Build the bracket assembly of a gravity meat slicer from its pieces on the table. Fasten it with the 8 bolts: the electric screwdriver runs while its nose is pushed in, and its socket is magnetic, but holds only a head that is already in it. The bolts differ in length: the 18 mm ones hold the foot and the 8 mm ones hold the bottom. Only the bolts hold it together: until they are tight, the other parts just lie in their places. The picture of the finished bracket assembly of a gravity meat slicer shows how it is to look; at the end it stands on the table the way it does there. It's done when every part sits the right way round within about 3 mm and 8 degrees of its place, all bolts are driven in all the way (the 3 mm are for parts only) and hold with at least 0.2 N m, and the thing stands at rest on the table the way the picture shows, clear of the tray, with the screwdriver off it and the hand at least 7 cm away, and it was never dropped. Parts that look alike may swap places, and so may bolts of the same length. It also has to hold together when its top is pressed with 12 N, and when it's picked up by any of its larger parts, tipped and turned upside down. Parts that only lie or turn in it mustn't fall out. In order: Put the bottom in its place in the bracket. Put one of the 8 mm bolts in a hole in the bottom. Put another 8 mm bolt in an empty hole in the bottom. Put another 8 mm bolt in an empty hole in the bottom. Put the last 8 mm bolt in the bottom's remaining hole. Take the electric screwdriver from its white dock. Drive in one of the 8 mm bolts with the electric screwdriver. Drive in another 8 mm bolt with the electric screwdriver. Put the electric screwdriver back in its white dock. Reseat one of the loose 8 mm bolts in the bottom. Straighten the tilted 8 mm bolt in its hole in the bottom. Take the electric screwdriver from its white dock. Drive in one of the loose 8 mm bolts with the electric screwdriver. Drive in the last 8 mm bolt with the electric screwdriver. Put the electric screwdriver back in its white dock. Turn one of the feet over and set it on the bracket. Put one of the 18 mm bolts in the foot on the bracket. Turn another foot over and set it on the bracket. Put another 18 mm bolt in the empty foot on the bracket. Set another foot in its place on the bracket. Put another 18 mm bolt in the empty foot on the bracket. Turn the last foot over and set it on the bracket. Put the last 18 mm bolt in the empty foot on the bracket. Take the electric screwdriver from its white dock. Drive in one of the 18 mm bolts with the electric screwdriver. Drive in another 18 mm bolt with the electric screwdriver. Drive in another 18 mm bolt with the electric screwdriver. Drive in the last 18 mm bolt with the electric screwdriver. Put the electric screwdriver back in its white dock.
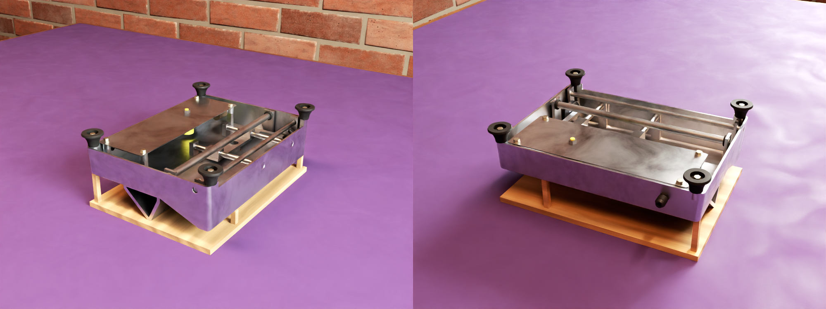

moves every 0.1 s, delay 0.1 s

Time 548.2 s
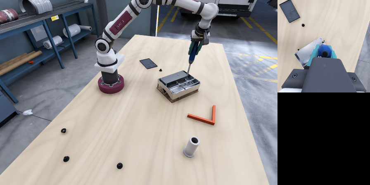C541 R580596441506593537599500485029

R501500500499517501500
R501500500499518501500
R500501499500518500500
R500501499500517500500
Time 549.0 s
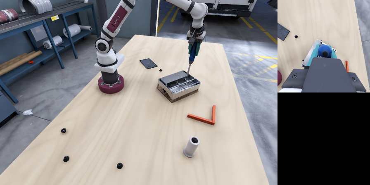C541 R581596441523593530580500440029

R500500499500517501500
R500501499500517501500
R500500500500517501500
R500500499500517501500
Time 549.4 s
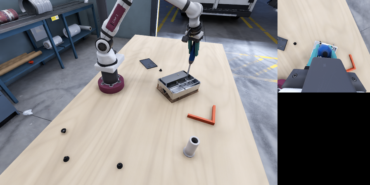C541 R582596441530593524562500422029

R500500499500518501500
R500500499500518501500
R499501500500517501500
R499500500500513501500
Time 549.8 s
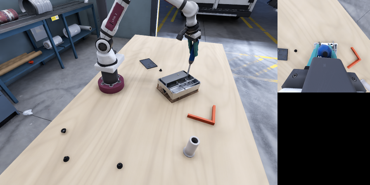C541 R582596440535593515540500408029

hold
hold
R499501500
hold
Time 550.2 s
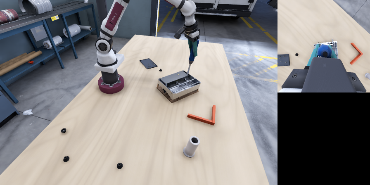C541 R582596440536592511529500404029

hold
hold
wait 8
R499501500500499501500
R499500500500492501500
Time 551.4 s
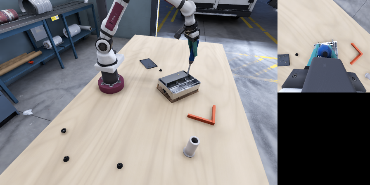C541 R582596440537592511529500404029

R498500499500486501500
R498500499500483501500
R499500500500482502500
R500500501499482502500
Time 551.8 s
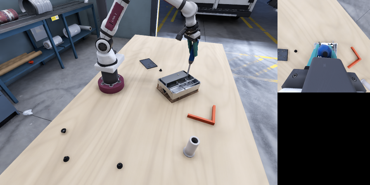C541 R581596440535592518545500411029

R499501501499483501500
R499500501499483501500
R499500501499482501500
R499500501500482501500
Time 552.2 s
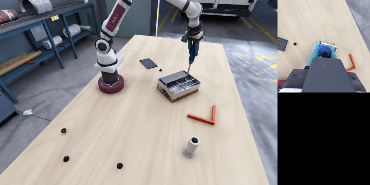C541 R581596441528593525566500425029

R498500501500483501500
R498501501499483501500
R497500501500483500500
R497500499500482501500
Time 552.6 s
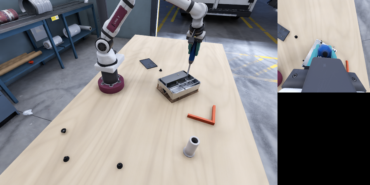C541 R581596441521593531583500444029

R498500499500483501500
R498501499500483501500
R498501499499483501500
R499501500499482501500
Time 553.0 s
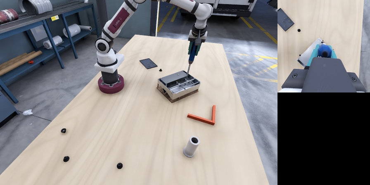C541 R580596441513592536594499467029

R499500500499485501500
R499500500499491501500
hold
R500501500
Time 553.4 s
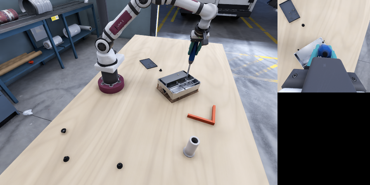C541 R580596441505593537599499487029

hold
hold
hold
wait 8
R499500499499504501500
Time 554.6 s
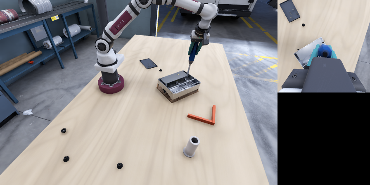C541 R580596441505593537599499488029

R500500499499510501500
R500500499499515501500
R500500500499517501500
R500500499499518501500
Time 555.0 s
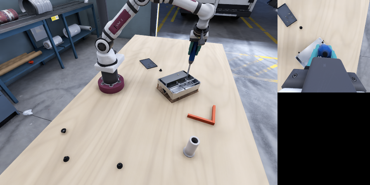C541 R580596441511593536596499472029

R500500499499518501500
R500500499499517501500
R500501499499517501500
R500500499500517501500
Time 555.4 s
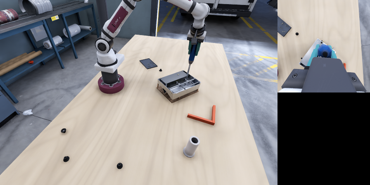C541 R581596441520592532586499449029

R500500499500518502500
R500500499499518502500
R500500499499517501500
R499500499500517501500
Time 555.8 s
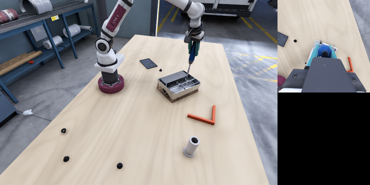C541 R581596441528592526570500428029

R499500499500517501500
R499501500499517502500
R500500500499517502500
R499500499500517502500
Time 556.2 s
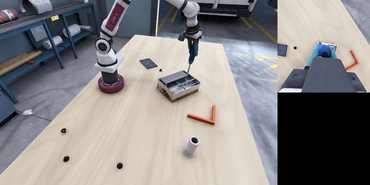C541 R582596441533592519549500413029

R499501499500517501500
R499500499500514501500
R499500499500508502500
R499501500
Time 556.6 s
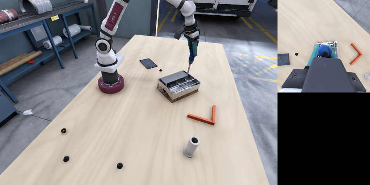C541 R582596440537592511529500404029

hold
hold
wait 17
R499503500
R499504500
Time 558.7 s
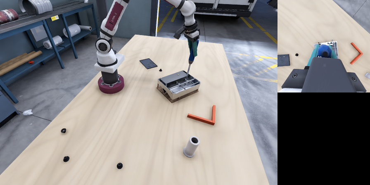C541 R582596440537592511529500404029

R499505500
hold
R499504500
R499505500
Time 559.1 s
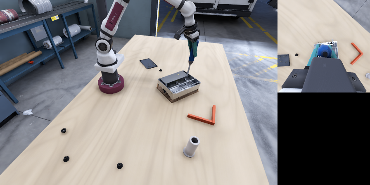C541 R582596440537592511529500404029

hold
hold
R499504500
hold
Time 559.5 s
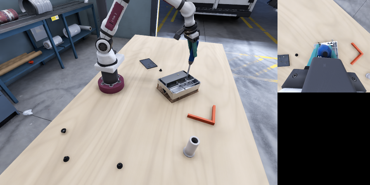C541 R582597440537592511529500404029

hold
hold
R498504500
hold
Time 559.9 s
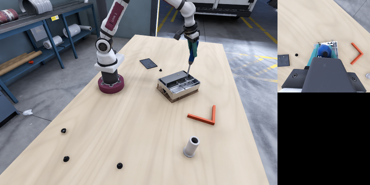C541 R582597440537592511529500404029

R499504500
R499504500500500502500
hold
hold
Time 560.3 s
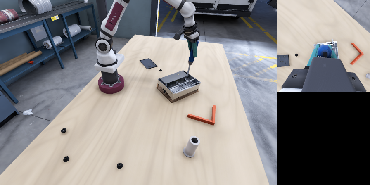C541 R582597440537592511529500404029

hold
hold
R499504500
hold
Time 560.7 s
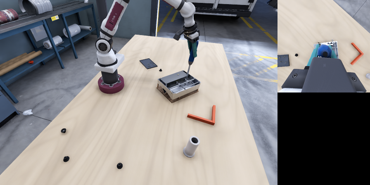C541 R582597440537592511529500404029

R499504500
hold
R499504500
hold
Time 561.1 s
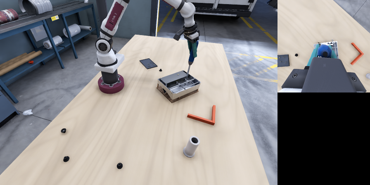C541 R582597440537592511529500404029

R499504500
hold
R499504500
hold
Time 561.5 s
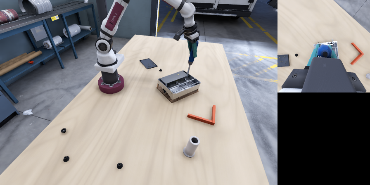C541 R582597440537592511529500404029

R499504500
hold
R499504500
hold
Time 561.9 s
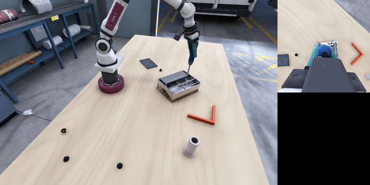C541 R582597440537592511529500404029

hold
hold
hold
hold
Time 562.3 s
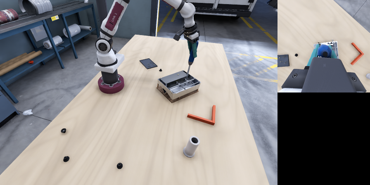C541 R582597440537592511529500404029

hold
R499503500500498502500
R499500500500496502500
R499496500500496502500
